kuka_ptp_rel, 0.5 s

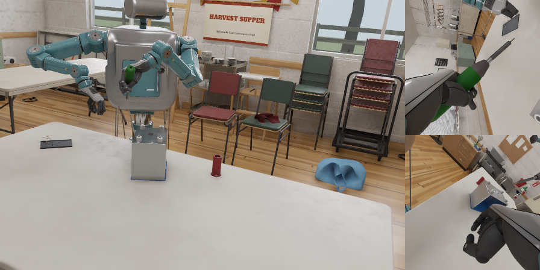R joints 48 71 -66 136 57 -52 10, 338 -202 928, -1 -6 -100, 57 82 -6, 3, tips 18 34 106, 18 60 108, 6 44 74. L joints 70 5 -35 73 58 -72 -66, 628 -17 1123, 60 -13 -79, 12 99 -7, 0, tips 18 -62 117, 22 -68 124, 5 -38 120. Torso joints 351. Base. Camera 2086 132 1459, -94 10 -33, 9 99 7

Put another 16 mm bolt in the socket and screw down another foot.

R: PTP_REL {A1 -10.20, A2 6.05, A3 1.25, A4 1.59, A5 -20.25, A6 4.14, A7 25.75}
R: GRIP(2.9)
L: PTP_REL {A1 -4.43, A2 3.96, A3 -0.86, A4 2.25, A5 -2.57, A6 13.17, A7 -16.55}
